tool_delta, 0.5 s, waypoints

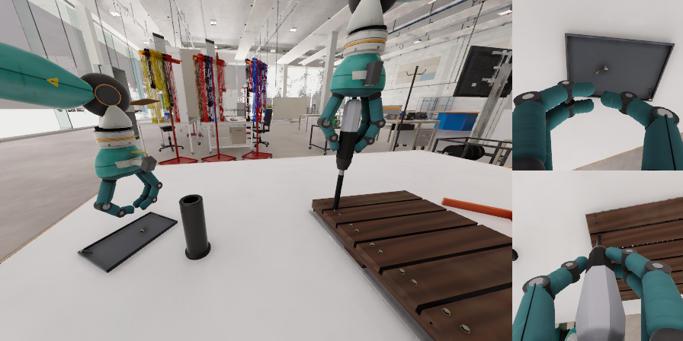R 177 65 338, 0 100 3, 100 0 7, 23, tips 0 -20 145, 12 18 146, -12 22 146. L -267 214 328, 0 100 0, -38 0 -93, 7, tips 0 12 130, 12 -11 130, -12 -11 131. Base. Head -4 20. Camera 261, 0 34 94, 100 0 0

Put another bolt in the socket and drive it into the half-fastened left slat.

R500499507500500500481t500528486i500477492m500478492 L500500500500500500499t500500500i500500500m500500500 B500500500 E501500
